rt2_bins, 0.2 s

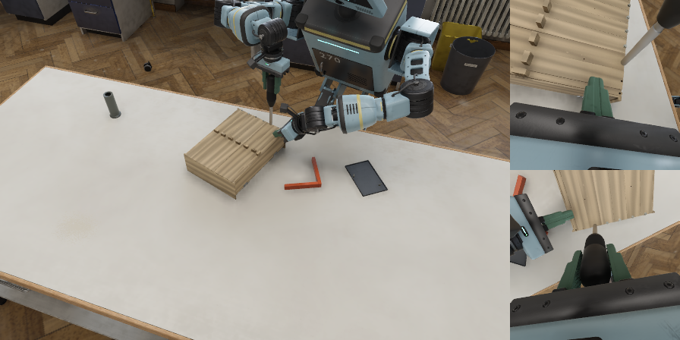R 502 -92 261, 1 0 -100, -5 -100 0, 36. L 552 -34 112, -3 -71 -70, -100 5 0, 0. Base. Camera 1453 501 1107, -54 -38 -75, -56 83 -2

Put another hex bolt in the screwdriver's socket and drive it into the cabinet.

0 128 128 128 128 128 128 255 128 128 128 128 128 128 255 128 128 128
